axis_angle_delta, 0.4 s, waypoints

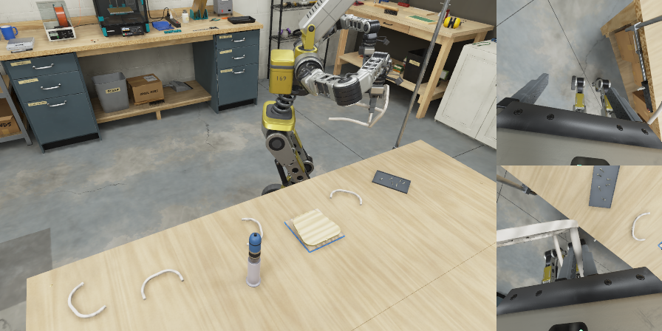R 319 -260 280, 8 -1 -100, -14 -99 0, 13. L 379 163 302, 8 -2 -100, -13 -99 1, 110. Base. Camera -132 -1545 907, -5 80 -60, 100 7 2

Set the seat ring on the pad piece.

right position: 0.1 0.2 0.0; rotation: 0.83 -0.19 0.52 0.1; gripper: 0.0
left position: -0.1 0.3 0.0; rotation: -0.30 -0.90 0.32 0.1
base: 0.0 0.0 -13.4
